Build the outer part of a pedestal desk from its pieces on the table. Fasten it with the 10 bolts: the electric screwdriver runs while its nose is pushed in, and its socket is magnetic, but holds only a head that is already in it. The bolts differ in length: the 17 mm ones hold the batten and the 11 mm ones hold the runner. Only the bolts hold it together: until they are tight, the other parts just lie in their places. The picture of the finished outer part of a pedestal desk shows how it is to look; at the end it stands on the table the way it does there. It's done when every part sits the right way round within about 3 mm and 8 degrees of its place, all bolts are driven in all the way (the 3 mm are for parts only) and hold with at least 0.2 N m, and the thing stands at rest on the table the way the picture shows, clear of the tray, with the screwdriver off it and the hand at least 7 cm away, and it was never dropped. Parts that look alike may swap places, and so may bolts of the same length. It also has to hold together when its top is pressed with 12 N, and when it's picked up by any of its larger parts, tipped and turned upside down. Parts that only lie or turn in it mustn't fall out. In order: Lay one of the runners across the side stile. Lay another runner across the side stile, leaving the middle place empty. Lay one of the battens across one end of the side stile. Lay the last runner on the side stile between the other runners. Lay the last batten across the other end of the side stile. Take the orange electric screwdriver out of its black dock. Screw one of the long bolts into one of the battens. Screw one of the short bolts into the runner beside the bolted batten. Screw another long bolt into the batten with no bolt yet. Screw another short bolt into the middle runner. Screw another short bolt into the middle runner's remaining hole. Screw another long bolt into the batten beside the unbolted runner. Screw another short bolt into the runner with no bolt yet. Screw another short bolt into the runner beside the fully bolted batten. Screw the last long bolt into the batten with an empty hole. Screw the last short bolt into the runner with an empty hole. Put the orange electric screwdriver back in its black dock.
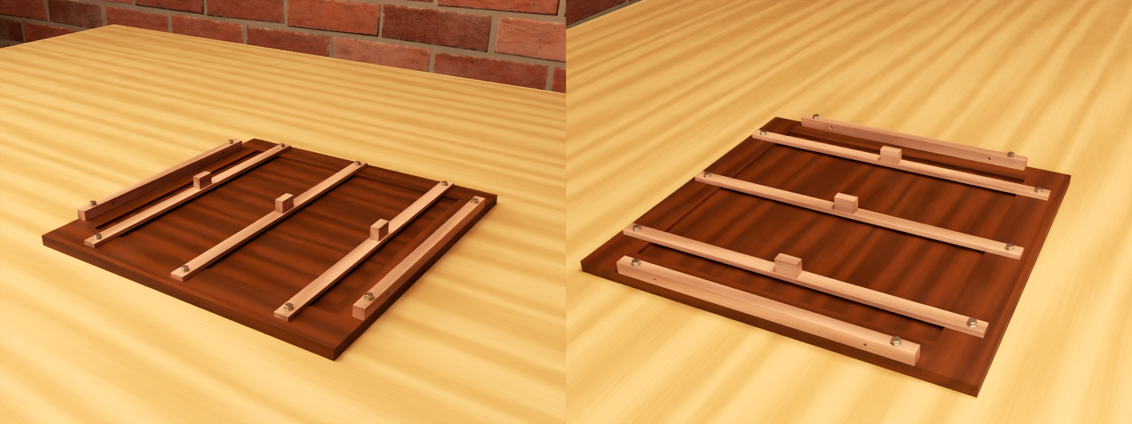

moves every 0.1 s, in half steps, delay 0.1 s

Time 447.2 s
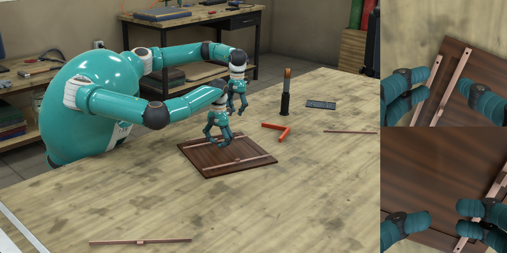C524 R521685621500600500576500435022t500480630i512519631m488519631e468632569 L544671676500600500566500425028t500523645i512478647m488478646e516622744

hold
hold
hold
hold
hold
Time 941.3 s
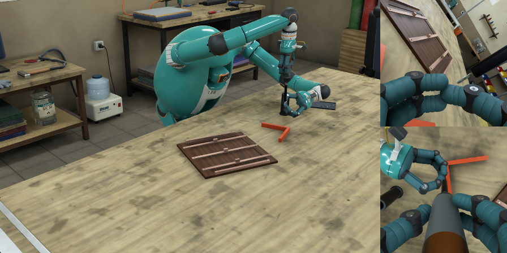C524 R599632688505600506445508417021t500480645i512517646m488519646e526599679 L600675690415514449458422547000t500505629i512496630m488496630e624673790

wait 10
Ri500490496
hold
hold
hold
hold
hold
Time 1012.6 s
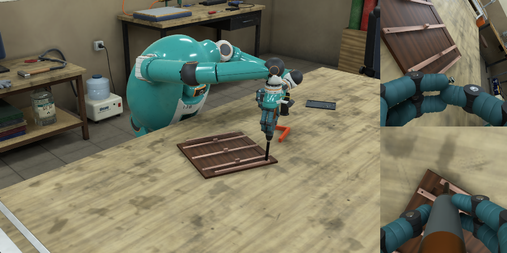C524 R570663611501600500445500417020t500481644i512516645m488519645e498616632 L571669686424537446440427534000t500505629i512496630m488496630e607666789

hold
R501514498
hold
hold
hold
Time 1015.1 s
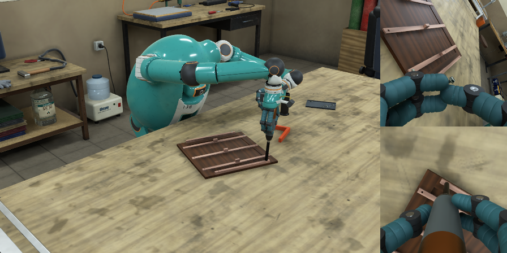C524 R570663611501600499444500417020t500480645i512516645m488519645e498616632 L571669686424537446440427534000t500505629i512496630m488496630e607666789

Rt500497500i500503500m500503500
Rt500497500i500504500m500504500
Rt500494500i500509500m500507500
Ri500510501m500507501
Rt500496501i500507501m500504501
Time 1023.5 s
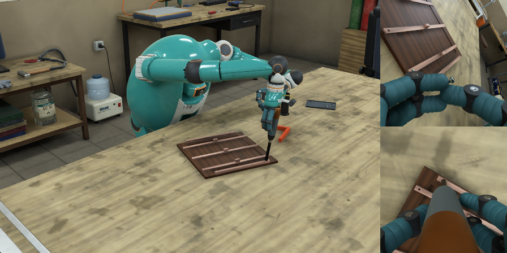C524 R570662611495600497444495417020t500480645i512524647m488510644e502615635 L571669686424537446440427534000t500505629i512496630m488496630e607666789

Rt500495501i500502500m500515502
Ri500499500m500510502
Rm500504501
R500500500i500498500
R498496499
R501494498
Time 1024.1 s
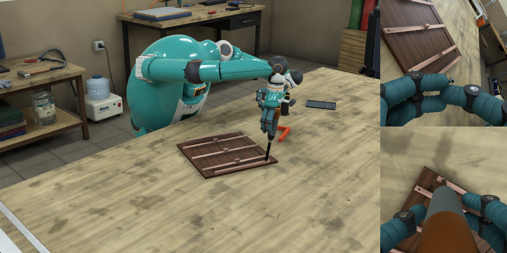C524 R570662611495600497445495417036t500473646i512527647m488526646e502615635 L571669686424537446440427534000t500505629i512496630m488496630e607666789

R509496494
R515500493
R509502494
R502504497
hold
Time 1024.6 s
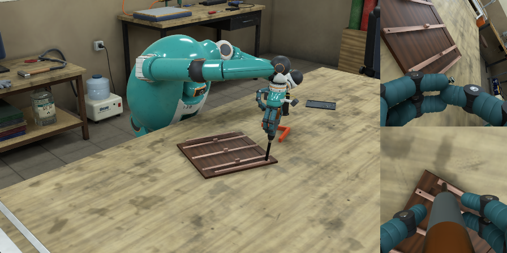C524 R572662610495600498445495417036t500473646i512526647m488526646e506615638 L571669686424537446441427534000t500505629i512496630m488496630e607666789

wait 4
Rt500501500i500499500
Rm500499500
Rt500505500i500495500m500495500
Rt500505500i500489500m500489500
Rt500505500i500495500
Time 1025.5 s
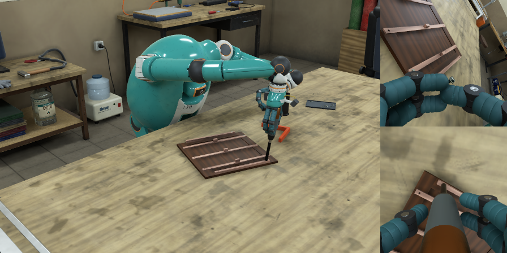C524 R571662610495600497445495417031t500476646i512524647m488523646e505615638 L571669686424537446440427534000t500505629i512496630m488496630e607666789

Rt500505500i500495500m500495500
Rt500505499i500498499m500498499
Rt500512496i500492497m500493497
Rt500517493i500487495m500487495
Rt500518492i500487495m500486495
Rt500519492i500486495m500485494
Rt500518493m500485495
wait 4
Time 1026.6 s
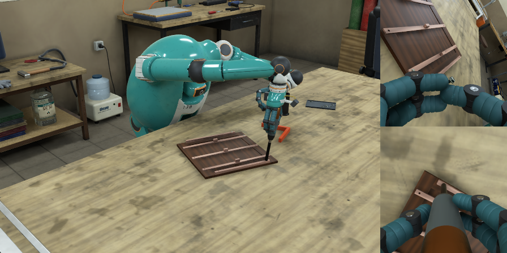C524 R571662610495600497445495417021t500480645i512517646m488518646e505615638 L571669686424537446440427534000t500505629i512496630m488496630e607666789

hold
hold
Ri500487496
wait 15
R498500499501500498500
R491500499502500494500
R481498496503502485500
R466498493506502475500
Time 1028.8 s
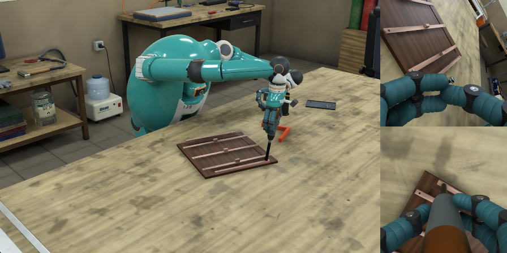C524 R571662610497600498445497417021t500480645i512517646m488518646e503615636 L571669686424537446441427534000t500505629i512496630m488496630e607666789

R455500487508502469500
R452504480515502466500
R457508474522502466500
R461512469526502467500
R462516467526502467500
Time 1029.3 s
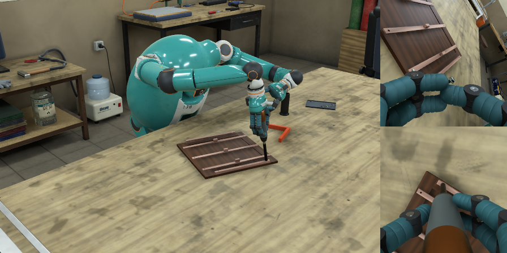C524 R561663606525597508445521419021t500480645i512517646m488518646e475620619 L571669686424537446440427534000t500505629i512496630m488496630e607666789

R467512474523502472500
R476502482516500477500
R487478491509500487500m500484494
R495458504505502494500
R496444536504506498500
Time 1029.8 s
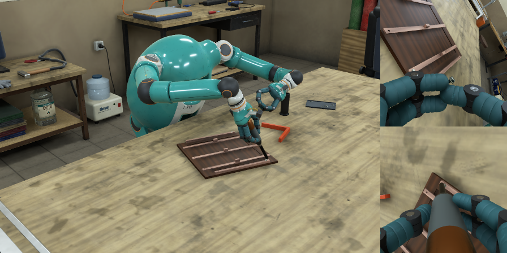C524 R554664600546586523452546425021t500480645i512518647m488519647e459626615 L571669685424537446440427534000t500505629i512496630m488496630e607666789

R495442565502508501500
R492442583502510501500
R490442589503512502500
R488442588503512502500
R490442589504512501500
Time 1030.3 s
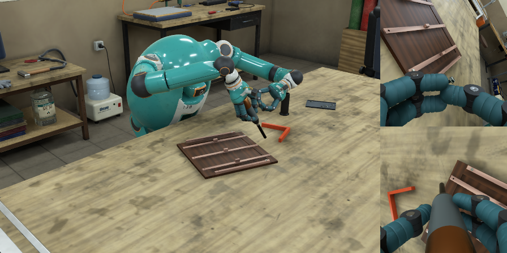C524 R552649618548585521446548431021t500481645i512517647m488519647e453620615 L571669686424537446441427534000t500505629i512496630m488496630e607666789

R491446590504512501500e496464505
R496450591504512501500 Le500500500
R498454595504512501500e516466509
R497464596505512504500
R496452594503510500500t500517493
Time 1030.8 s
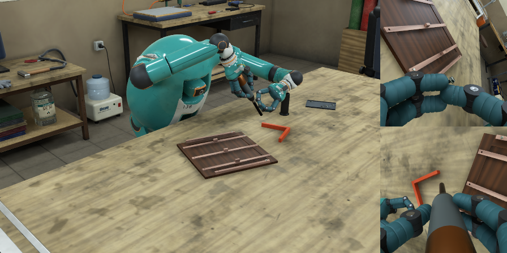C524 R551636643550585518438549439021t500481645i512518647m488519647e453612616 L570670686424537446441427534000t500505629i512496630m488496630e607667789

R493468591504510501500
R493474591504512501500
R494478590504510501500
R497492579503508502500
R501506560502506501500e529480511
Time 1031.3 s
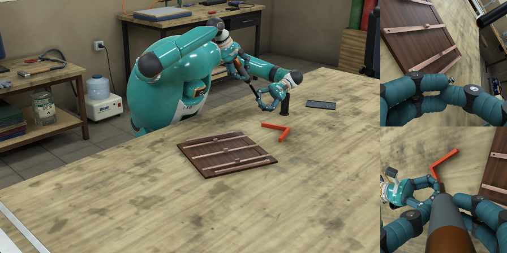C524 R550626668552584516432551448020t500481645i512518647m488519647e461602620 L571669686424537446441427534000t500505629i512496630m488496630e607666789

R503516534
R502518514
R500514503
R500502500
hold
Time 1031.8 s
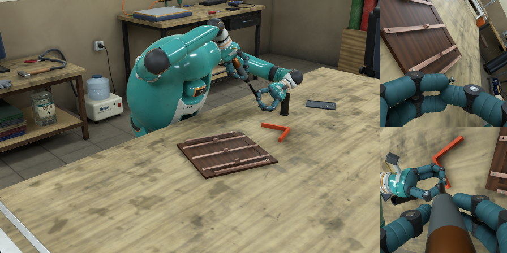C524 R550630677551584515430551450020t500481645i512518647m488519647e466601621 L571669686424537446441427534000t500505629i512496630m488496630e607666789

hold
hold
hold
hold
hold
hold
hold
hold
hold
hold
hold
Rm500483493
hold
hold
hold
hold
hold
hold
hold
hold
hold
hold
hold
hold
hold
hold
Rt500516494
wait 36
R502498501499500502500
R506498502498496503500
R515500503494490508500
R523500502489484515500
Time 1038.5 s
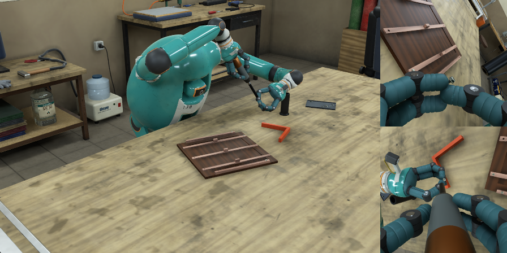C524 R551630677550586515430549448020t500481645i512517647m488519647e467600621 L571669686424537446440427534000t500505629i512496630m488496630e607666789

R528500503488482516500
R528500503488482516500
R523500502491486513500
R516500502494492508500
R507500500496496505500
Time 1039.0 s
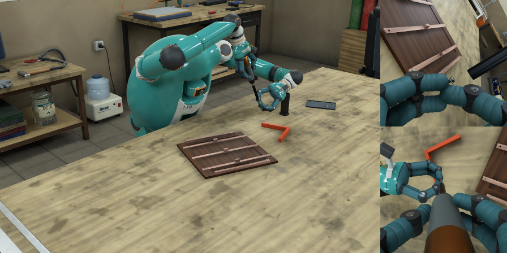C524 R558630678535593513433534434020t500480645i512517647m488518647e480599626 L571669686424537446440427534000t500505629i512496630m488496630e607666789

hold
hold
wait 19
L497498500
L492496501
L488494503
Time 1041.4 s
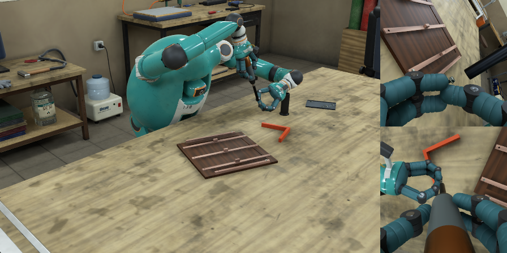C524 R558630678534593512434533433020t500480645i512517647m488518646e482598627 L570669686424537446441427534000t500505629i512496630m488496630e607666789

L490492500
L496492499
L498492499
L498494499
L498496499
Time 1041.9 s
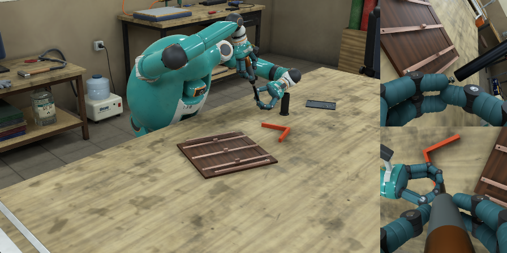C524 R558630678534593512434533433020t500480645i512517647m488518646e482598627 L569667686424537446440427534000t500505629i512496630m488496630e607665789

hold
L500498500
Rm500483492 L500496503
L499498502
Ri500487495 L496502499
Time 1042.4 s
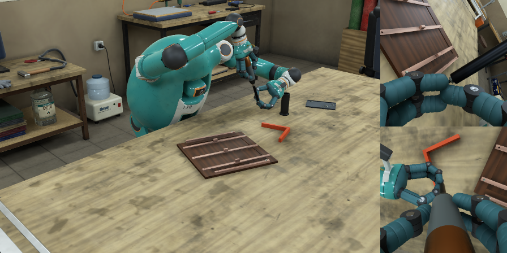C524 R558630678534593512434533433020t500480645i512517647m488518646e482598627 L568666686424537446440427534000t500505629i512496630m488496630e607665789

Rm500483493 L496502495
L500500493
L505498496
L506496499
L503496502
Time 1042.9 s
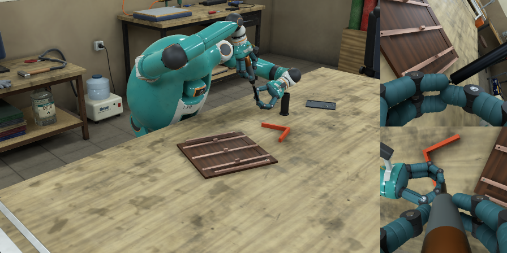C524 R558630678534593512434533433020t500480645i512517646m488518646e482598627 L568666685424537446441427534000t500505629i512496630m488496630e607665788

L501496506
L498498503
R500500500
L497500498
L498500499
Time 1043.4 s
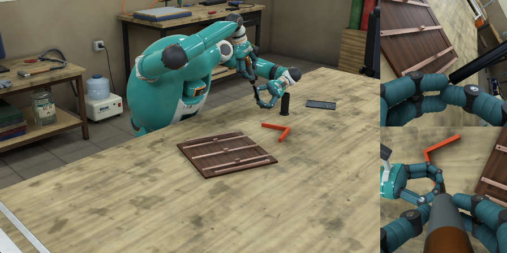C524 R558630678534593512434533433020t500480645i512517646m488518646e482598627 L568666685424537446440427534000t500505629i512496630m488496630e607665789

L500502500
L502506501
L503510502
L505514504
L505512504
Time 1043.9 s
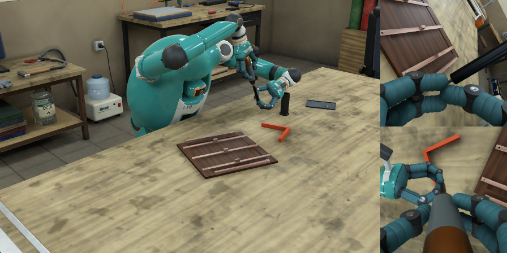C524 R558631678534593512434533433020t500480645i512517646m488518646e482598627 L568667685424537446441427534000t500506629i512496630m488496630e607665789

L503510502
L504506498
L506504495
hold
hold
